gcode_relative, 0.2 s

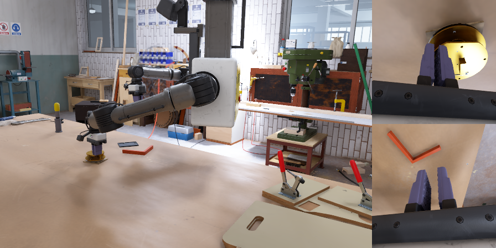R 490 -330 264, -8 3 -100, -34 -94 0, 14. L 587 2 60, 0 0 -100, 87 -50 0, 5. Base. Camera -160 1422 557, 20 -95 -22, -98 -21 1

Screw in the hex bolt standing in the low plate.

T2 G91 G1 X1.2 Y-0.6 Z0.0 A0.1 B0.1 C-7.0 S19.9
